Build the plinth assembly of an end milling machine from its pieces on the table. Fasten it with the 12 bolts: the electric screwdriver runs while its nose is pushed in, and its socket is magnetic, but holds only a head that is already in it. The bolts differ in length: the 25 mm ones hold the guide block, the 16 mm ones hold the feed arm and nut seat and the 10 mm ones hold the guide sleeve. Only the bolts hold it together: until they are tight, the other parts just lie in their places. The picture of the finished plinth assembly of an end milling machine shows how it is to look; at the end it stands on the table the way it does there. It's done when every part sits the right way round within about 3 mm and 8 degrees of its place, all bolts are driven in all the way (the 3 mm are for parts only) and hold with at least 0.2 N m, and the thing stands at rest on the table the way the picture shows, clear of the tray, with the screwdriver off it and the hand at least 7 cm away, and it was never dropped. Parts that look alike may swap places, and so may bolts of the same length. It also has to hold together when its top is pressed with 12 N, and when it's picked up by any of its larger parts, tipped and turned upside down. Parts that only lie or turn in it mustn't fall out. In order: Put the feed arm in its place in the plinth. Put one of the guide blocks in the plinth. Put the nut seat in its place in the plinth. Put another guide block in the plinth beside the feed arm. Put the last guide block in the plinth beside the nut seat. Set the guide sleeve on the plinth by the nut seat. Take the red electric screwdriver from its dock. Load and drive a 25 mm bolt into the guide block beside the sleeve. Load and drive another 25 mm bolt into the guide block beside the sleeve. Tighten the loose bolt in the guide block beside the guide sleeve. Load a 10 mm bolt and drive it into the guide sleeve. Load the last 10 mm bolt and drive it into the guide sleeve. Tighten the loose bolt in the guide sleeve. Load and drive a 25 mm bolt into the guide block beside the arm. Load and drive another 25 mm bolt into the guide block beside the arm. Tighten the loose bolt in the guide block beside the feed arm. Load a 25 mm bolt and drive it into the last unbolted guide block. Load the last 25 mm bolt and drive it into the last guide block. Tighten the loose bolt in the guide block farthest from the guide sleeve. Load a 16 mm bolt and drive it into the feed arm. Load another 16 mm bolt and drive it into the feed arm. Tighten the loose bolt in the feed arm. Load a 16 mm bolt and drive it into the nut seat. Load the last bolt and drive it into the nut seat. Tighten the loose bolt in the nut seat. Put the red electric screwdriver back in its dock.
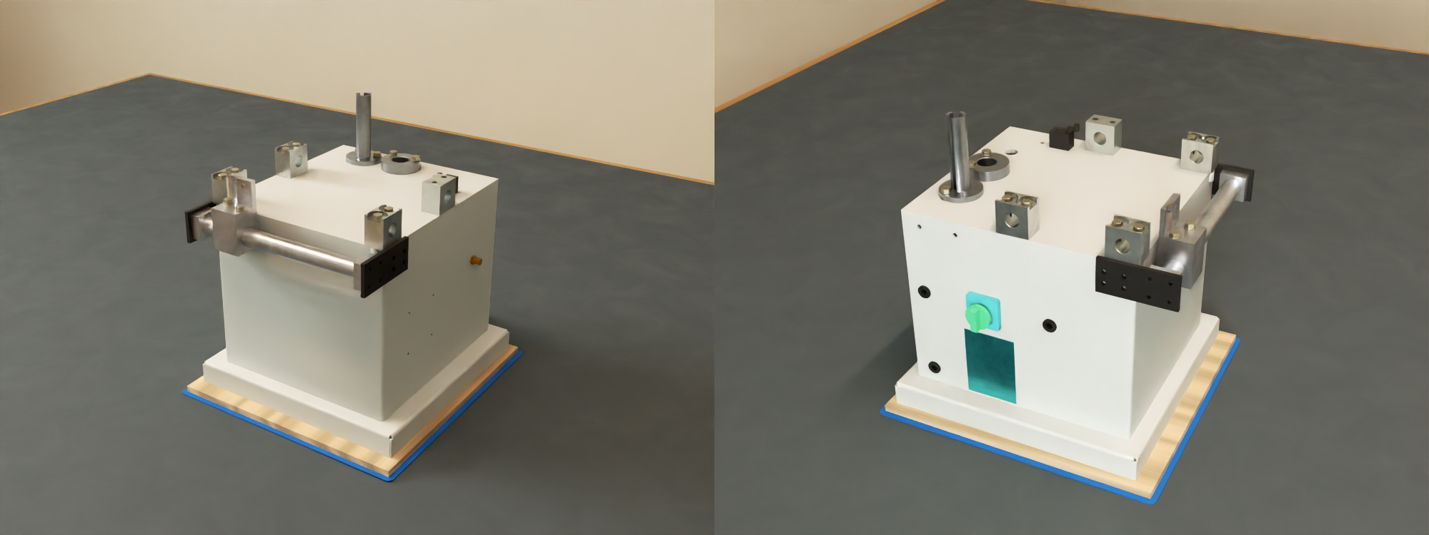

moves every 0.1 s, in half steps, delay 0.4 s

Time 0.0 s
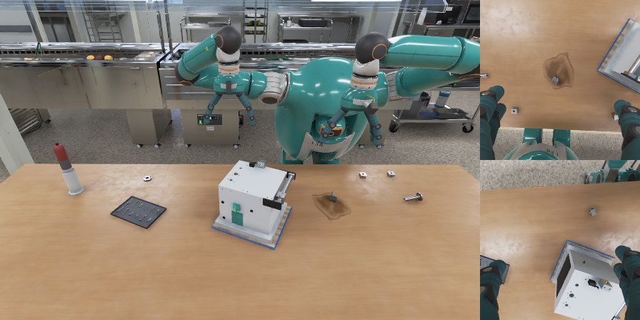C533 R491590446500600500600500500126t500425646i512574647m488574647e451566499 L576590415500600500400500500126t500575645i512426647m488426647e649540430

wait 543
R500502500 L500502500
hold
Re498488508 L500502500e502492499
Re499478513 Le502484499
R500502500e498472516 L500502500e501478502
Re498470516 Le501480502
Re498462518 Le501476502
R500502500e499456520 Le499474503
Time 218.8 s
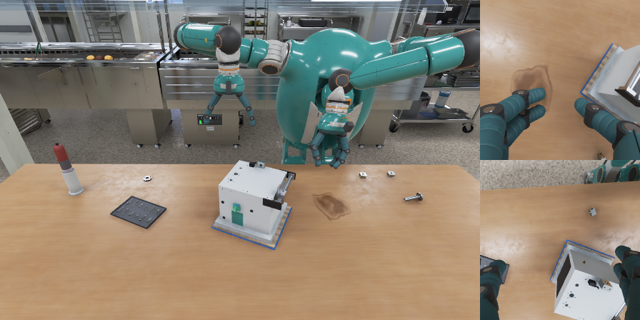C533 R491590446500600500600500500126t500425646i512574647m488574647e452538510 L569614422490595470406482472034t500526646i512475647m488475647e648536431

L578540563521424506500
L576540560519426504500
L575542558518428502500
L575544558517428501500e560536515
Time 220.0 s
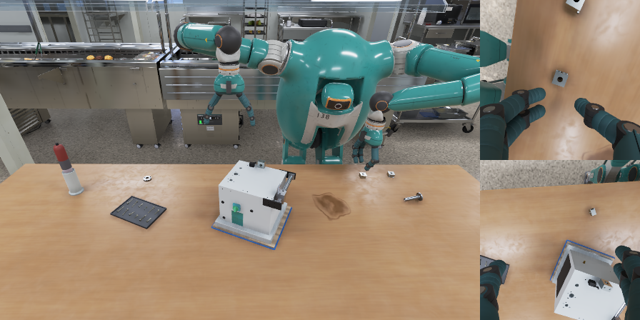C533 R491590446500600500600500500126t500425646i512574647m488574647e452538510 L615639458500600501525501403034t500526646i512475647m488475647e683556436

hold
hold
hold
hold
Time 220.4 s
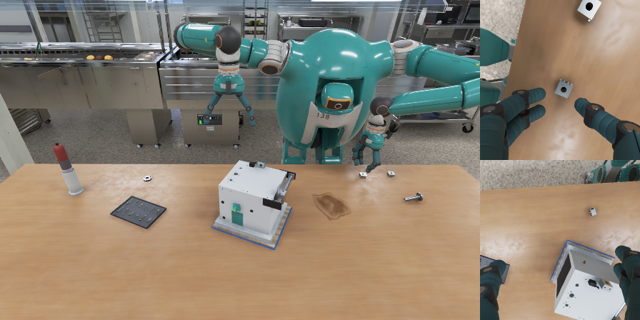C533 R491590446500600500600500500126t500425646i512574647m488574647e452538510 L617641459501600502529502404034t500526646i512475647m488475647e684558437

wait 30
L499504498
L501510497
L501518497t500498500i500502500m500502500
L501528494501500502500e501512502
L501532494
L501528497t500495499i500504499m500504499
L500522500t500499500i500501500m500501500
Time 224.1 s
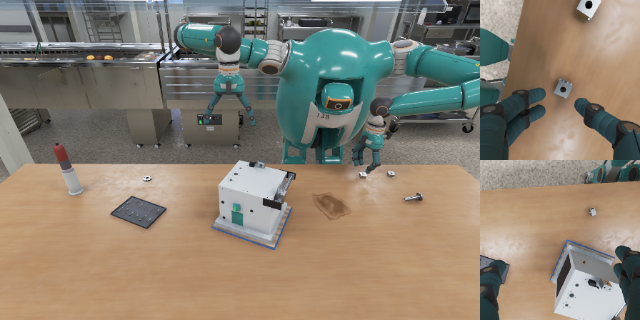C533 R491590446500600500600500500126t500425646i512574647m488574647e452538510 L617642459501600503529502404034t500526646i512475647m488475647e684560437

L500514500
hold
L500502500
Lt500497500i500503500m500503500
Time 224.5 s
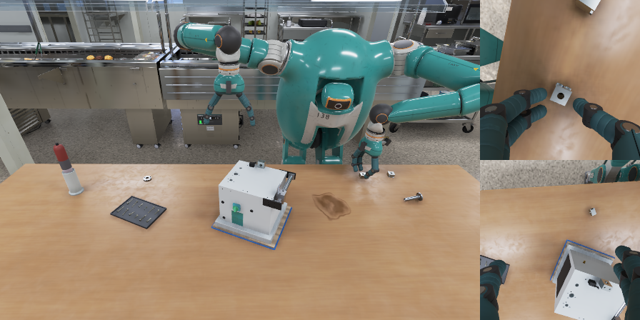C533 R491590446500600500600500500126t500425646i512574647m488574647e452538510 L617649458500600503529503404028t500523645i512478646m488478647e683563437

Lt500495500i500505500m500505500
Lt500495500i500505500m500506500
Lt500495500i500505500m500506500
Lt500495500i500505500m500506500
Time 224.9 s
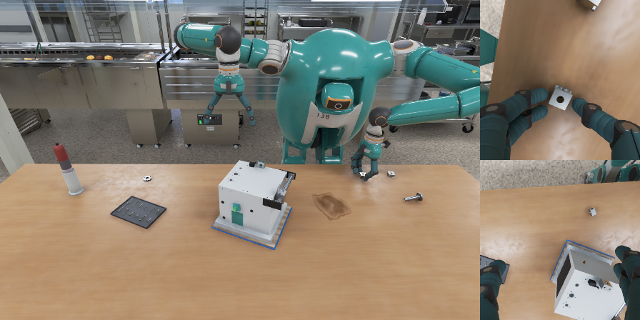C533 R491590446500600500600500500126t500425646i512574647m488574647e452538510 L617650458500600503529503404029t500523646i512478647m488478647e683564437

Lt500495500i500505500m500506500
Lt500500499i500501500m500506500
Lt500501499i500500499m500506499
Lm500506500
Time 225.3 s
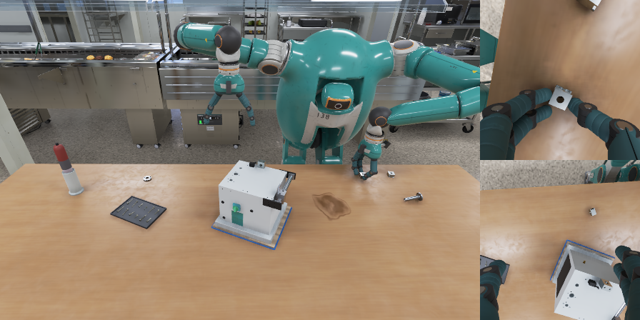C533 R491590446500600500600500500126t500425646i512574647m488574647e452538510 L617650458500600503529503404016t500517646i512483647m488485647e683564437

Lm500505500
Li500501500m500500499
Lt500496499i500504499m500501499
Lm500501499
